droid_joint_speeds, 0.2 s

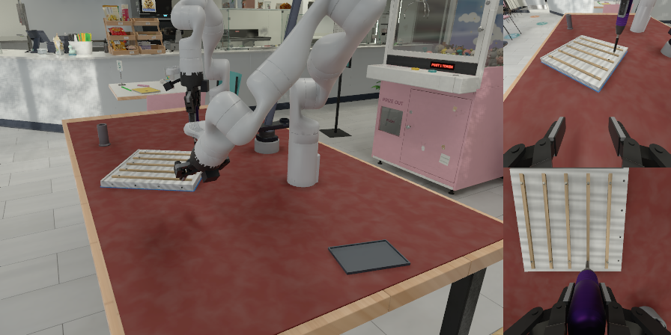R joints 60 27 7 95 -4 59 -86, 317 50 188, 0 0 -100, -55 -83 0, 35. L joints -66 57 -47 101 -7 60 121, 434 380 119, 0 -77 -64, -100 0 0, 60. Camera 730 1251 489, -44 -82 -36, -88 47 0

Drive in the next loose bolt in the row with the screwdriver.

[0.00, 0.01, 0.00, 0.01, 0.00, -0.01, 0.00, 1.00, 0.00, 0.00, 0.00, 0.00, 0.00, 0.00, 0.00, 0.29]
